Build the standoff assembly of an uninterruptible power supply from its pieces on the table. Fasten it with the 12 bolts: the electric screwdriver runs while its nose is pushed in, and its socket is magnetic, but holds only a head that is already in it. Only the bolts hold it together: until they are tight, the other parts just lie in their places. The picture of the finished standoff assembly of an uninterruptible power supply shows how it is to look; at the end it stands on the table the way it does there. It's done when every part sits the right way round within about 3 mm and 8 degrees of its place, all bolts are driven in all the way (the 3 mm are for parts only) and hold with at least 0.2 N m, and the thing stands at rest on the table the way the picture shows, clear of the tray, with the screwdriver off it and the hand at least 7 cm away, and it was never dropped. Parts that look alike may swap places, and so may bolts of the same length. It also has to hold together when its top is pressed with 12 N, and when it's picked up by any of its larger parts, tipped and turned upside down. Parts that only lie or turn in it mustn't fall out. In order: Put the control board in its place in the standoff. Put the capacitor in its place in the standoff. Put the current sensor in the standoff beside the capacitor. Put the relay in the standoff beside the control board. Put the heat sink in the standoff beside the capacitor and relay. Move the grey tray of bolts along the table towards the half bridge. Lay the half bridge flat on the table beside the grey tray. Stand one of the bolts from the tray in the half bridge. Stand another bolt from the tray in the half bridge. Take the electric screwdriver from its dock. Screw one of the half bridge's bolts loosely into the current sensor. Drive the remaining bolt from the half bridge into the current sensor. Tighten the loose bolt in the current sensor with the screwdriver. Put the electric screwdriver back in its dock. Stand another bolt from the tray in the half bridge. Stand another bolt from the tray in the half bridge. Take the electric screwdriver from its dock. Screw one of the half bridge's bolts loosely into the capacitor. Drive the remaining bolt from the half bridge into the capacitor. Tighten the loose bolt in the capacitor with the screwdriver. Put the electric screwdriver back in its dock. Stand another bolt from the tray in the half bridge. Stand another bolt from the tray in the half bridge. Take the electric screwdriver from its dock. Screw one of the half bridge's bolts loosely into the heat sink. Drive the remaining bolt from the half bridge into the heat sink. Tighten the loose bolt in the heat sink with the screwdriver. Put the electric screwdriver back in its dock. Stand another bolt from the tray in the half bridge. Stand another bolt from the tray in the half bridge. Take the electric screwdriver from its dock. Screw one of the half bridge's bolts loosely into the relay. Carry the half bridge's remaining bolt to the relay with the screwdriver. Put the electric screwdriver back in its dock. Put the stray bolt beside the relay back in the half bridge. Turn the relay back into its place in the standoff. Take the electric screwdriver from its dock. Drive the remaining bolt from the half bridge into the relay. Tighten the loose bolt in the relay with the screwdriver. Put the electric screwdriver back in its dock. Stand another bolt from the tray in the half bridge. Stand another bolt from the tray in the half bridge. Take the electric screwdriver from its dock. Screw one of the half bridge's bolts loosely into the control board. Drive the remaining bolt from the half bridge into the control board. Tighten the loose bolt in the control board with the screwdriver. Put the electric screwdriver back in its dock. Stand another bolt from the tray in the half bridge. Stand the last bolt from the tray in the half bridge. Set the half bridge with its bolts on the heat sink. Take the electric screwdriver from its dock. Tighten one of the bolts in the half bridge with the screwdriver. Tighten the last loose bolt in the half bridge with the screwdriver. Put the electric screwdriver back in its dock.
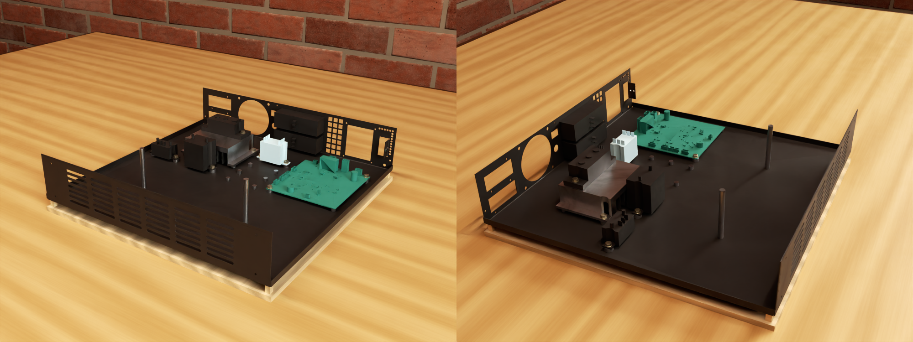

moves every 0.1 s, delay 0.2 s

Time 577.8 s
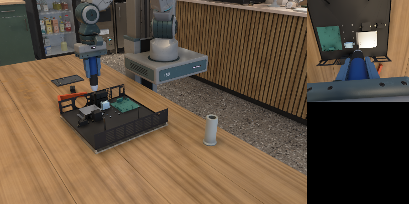C525 R443593503500600499421500439033e500483547

R501467500
R500468498
R497473490
R492478480
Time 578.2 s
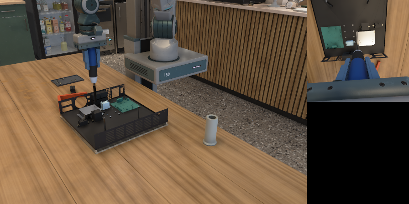C525 R443583503500600499421499439033e502480551

R487486467
R484492459
R484500459
R486507466
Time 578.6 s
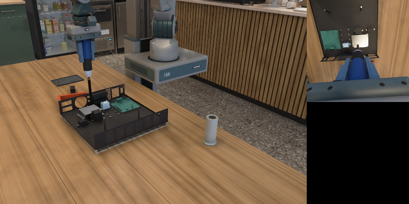C525 R439575494500600499421500439033e501481549

R491514479
R496518491
R499516498
R500511500
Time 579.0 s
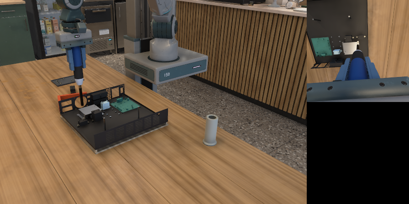C525 R434578482500600499421500439033e496489538

R501505500
hold
hold
hold
